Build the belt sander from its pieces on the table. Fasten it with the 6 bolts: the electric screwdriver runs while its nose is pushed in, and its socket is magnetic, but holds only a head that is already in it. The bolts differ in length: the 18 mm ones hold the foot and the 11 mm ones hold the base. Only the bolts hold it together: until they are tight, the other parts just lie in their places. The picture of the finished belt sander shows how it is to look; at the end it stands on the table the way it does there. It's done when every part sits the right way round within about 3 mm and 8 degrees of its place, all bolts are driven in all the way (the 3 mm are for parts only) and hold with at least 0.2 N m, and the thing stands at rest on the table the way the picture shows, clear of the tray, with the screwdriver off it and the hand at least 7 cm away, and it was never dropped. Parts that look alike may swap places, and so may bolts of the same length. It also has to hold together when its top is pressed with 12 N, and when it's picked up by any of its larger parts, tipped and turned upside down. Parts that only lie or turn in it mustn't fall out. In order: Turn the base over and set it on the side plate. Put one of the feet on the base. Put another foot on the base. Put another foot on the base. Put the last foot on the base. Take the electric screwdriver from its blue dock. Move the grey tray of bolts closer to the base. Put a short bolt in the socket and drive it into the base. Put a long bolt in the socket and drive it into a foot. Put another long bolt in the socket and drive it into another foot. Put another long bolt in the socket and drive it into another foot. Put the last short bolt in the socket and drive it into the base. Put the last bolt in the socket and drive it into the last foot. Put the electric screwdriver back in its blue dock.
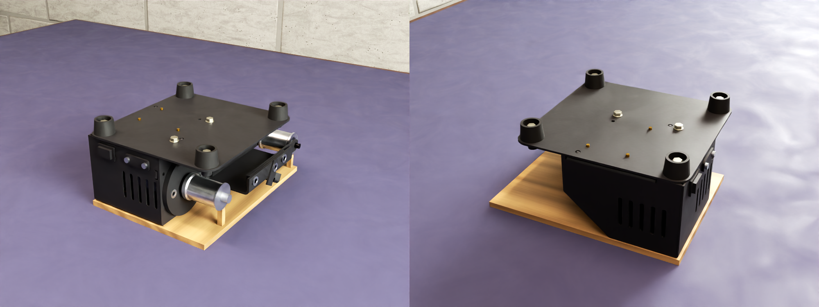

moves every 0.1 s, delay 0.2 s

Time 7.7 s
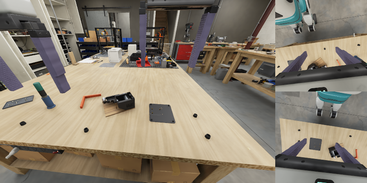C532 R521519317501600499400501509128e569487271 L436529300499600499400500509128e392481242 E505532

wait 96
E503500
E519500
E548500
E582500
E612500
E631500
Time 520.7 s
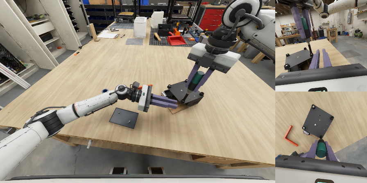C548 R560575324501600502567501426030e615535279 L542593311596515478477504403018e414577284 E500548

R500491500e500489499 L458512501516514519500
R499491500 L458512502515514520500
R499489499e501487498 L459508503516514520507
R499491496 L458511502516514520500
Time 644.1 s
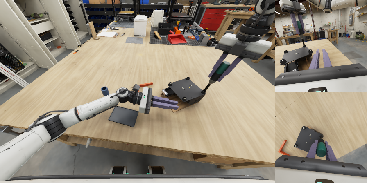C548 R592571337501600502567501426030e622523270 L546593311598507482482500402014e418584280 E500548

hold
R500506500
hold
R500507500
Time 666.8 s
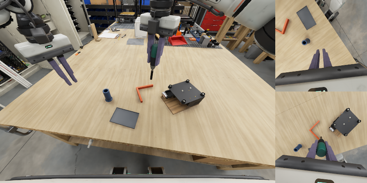C548 R515557347500600502580501441030e568509297 L424568324500600498440498420014e377525271 E500548

R471499501501494499500 L476500483500494499500 B500500561
R476499501501495500500 L481500485500495500500 B500500567
R484498501501497501500 L487499489500496501500 B500500569
R491499500 L493499494 B500500566
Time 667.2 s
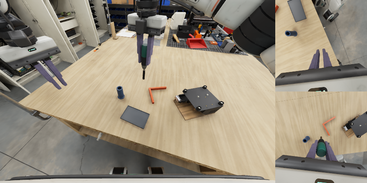C548 R504557348501600501585500448030e557509298 L415568318501600498447499415014e372526262 E500548

R499499500 L499500499 B500500560
R508499500500501500500 L506500504500501500500 B500500550
R516499500500503500500 L513500510500503500500 B500500537
R524499499500505500500 L519500514500505500500 B500500521
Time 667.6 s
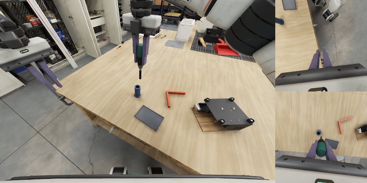C548 R503557348501600502586500448030e556509298 L414568317501600499448499415014e371526261 E500548

R529500498500506501500 L523500516499506500500
R529500498499506501500 L523499516500506500500
R521499498499504500500 L518500512500505501500
R510499498500502500500 L509500506
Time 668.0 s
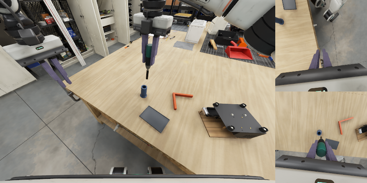C548 R514557347500600502581501441030e568509298 L423568324501600498441499419014e377525270 E500548

R503499498
hold
R501499500 L501500500
hold
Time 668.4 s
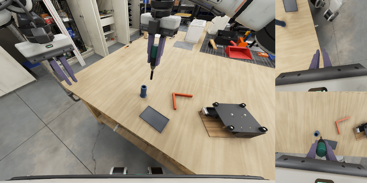C548 R517557347500600502580501440030e571510297 L425568325500600498440498420014e379525272 E500548

R500499500
hold
R500499500
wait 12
R496502502500501500500
R488508507500504500500
